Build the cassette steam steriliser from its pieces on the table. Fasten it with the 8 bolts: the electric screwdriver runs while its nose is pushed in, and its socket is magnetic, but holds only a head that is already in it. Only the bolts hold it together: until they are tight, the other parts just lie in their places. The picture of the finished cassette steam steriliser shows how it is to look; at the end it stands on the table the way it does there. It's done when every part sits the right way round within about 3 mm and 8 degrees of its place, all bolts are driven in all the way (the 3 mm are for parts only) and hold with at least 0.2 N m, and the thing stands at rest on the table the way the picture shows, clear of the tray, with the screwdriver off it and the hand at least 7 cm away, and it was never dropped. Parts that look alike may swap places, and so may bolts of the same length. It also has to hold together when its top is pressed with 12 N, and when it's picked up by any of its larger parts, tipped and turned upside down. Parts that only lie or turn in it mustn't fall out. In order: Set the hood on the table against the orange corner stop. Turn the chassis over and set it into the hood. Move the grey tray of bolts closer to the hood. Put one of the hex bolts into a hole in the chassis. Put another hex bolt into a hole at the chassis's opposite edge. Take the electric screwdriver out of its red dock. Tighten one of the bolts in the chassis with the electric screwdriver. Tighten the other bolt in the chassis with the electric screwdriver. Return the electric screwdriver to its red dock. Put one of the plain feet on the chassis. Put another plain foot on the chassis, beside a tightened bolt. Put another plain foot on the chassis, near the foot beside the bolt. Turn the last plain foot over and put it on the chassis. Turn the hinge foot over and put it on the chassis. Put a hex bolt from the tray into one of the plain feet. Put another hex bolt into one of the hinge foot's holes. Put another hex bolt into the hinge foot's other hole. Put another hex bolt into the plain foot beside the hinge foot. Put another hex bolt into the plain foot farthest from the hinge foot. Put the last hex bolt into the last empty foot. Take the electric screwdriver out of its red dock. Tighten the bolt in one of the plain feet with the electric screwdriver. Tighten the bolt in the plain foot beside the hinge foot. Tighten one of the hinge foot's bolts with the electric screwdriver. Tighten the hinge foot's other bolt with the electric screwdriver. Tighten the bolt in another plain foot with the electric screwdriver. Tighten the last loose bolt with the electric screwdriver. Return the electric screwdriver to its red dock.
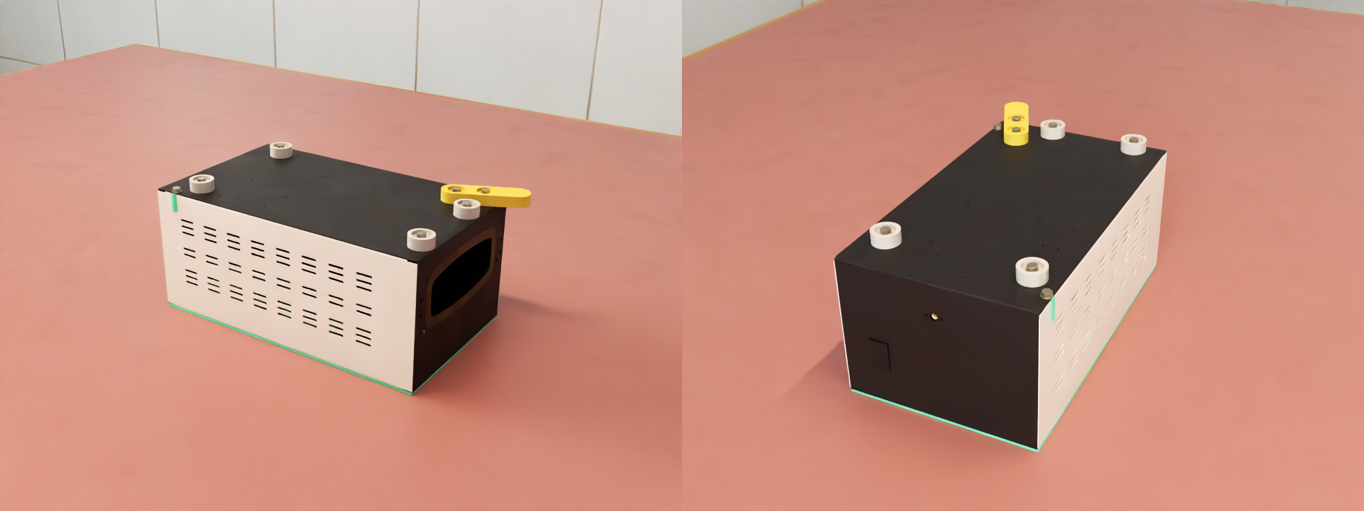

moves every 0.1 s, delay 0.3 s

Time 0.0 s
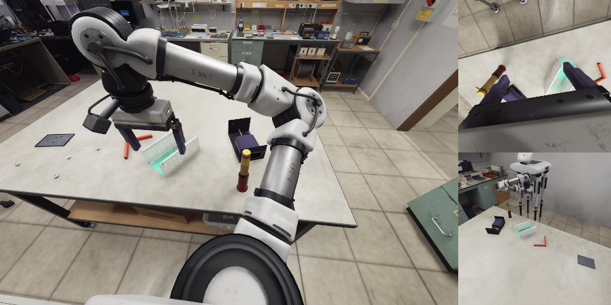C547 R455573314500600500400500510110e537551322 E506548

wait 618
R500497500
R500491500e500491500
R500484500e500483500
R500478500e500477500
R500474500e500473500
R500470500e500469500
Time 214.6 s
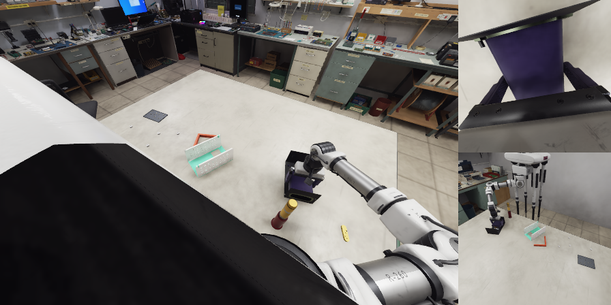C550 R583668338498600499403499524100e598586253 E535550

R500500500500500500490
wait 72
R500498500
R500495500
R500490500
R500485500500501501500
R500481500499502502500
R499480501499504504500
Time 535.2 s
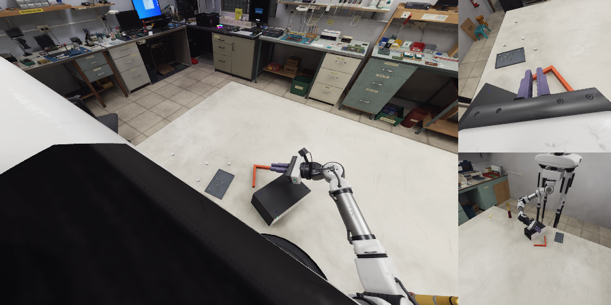C550 R541646347426553541548498588010e590618233 E535550

R454512501492498485500e508474546
R455515501492499485500
R456517501492499485500
R457520500492498485500
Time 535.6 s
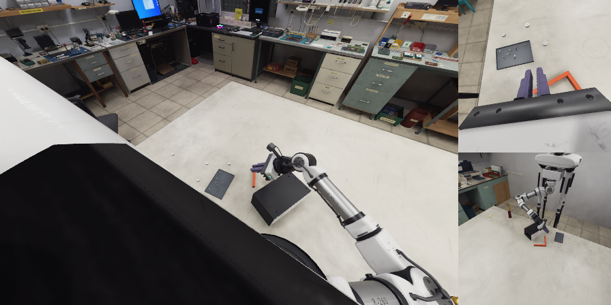C550 R520650347439573532545498589010e595605249 E535550

R459524500492498485500
R464526500493499486500
R470526500494499487500
R479522500495499490500
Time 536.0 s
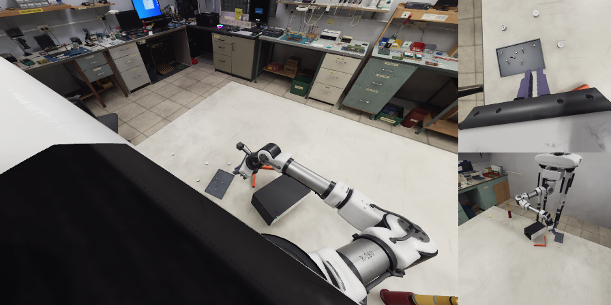C550 R501658347457588521542499591010e590598276 E535550

R487516500497500493500
R493509500498500496500
hold
hold
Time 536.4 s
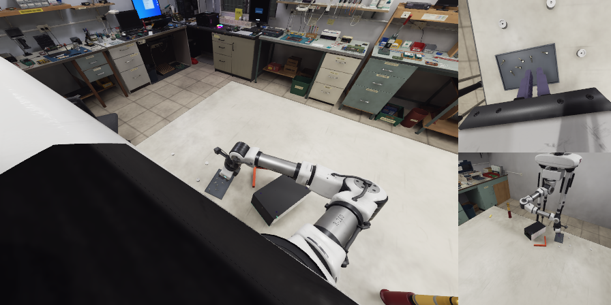C550 R490668347472595513541500591010e581597292 E535550

hold
hold
hold
hold
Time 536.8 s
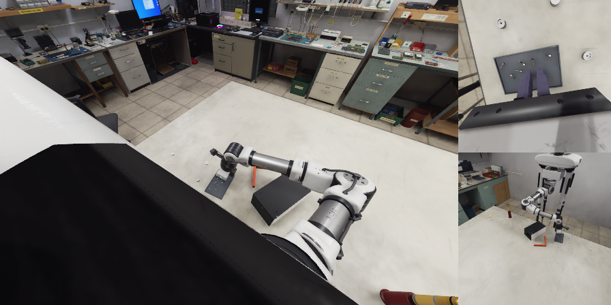C550 R488670347474596512541500591010e580597294 E535550

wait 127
R497501501
R493502503e495506504
R488504505
R484506507500501500500
R486509506
R491510504
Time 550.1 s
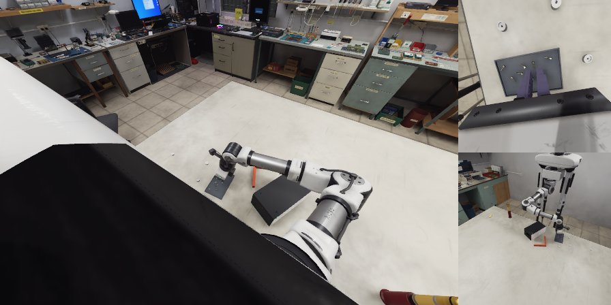C550 R486671348474596512541500591010e577599296 E535550

R496510502
R498508501
R499505500
R500503500
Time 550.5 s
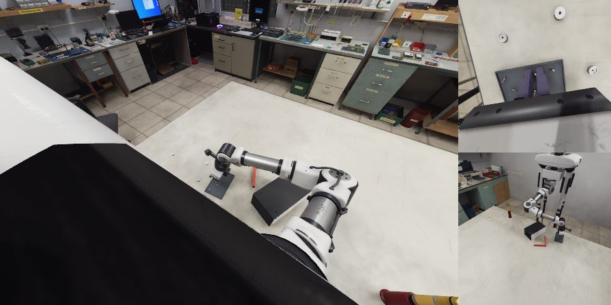C550 R481675350474596512542500591010e574602299 E535550

hold
hold
hold
hold
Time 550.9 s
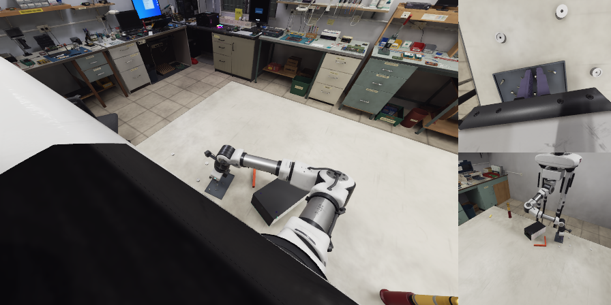C550 R481676350474596512542500591010e573603299 E535550

hold
hold
hold
hold
hold
R500500500500500500490
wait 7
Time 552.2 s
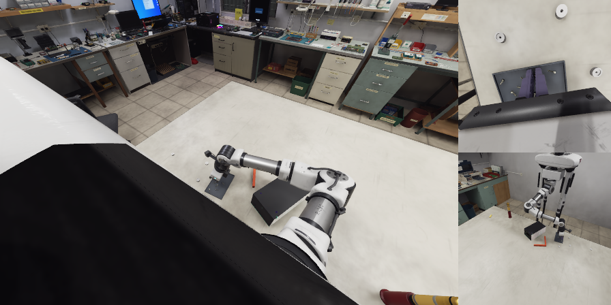C550 R481676350474596512542500591006e573603299 E535550

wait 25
R500498500
R500494500
R500491500
R502484498501500503500
R505477496503500506500
R511469492504500510500
R517464487506499514500
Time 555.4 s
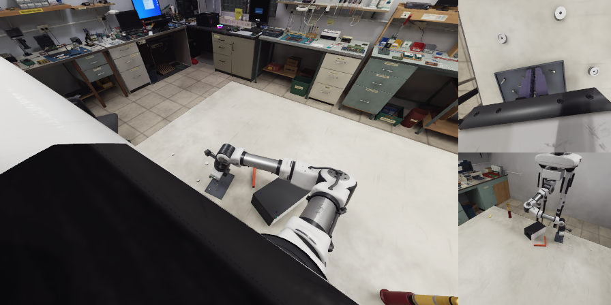C550 R481673350474596512542500591006e575601298 E535550

R525463482507499518500
R531464478508499520500
R536469475508498521500e524516409
R538475473509498522500
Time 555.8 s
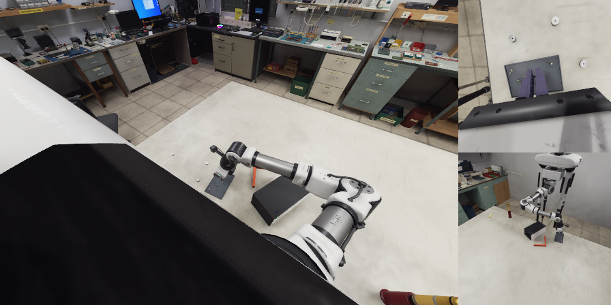C550 R487660346458589519541500591006e588600279 E535550

R539481471509499522500
R540485468508499522500e485533409
R541488465508498522500
R541491463509498522500
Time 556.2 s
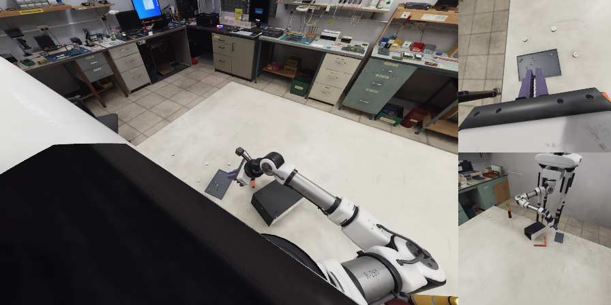C550 R503648335433569528539500592006e594609239 E535550

R539494461509498521500
R537496458509498521500
R534499456509498522500
R532502455509498522500
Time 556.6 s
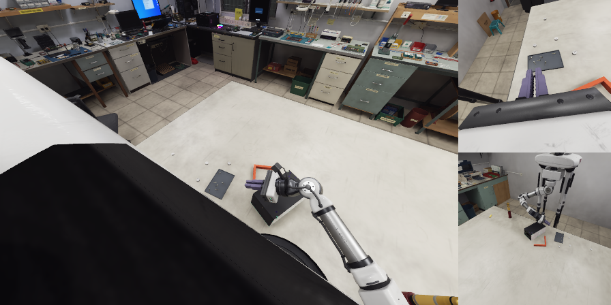C550 R521642320415541535538501592006e580622207 E535550

R528505456508497520500
R523506459507497518500
R516506468506498514500
R509505479504499509500
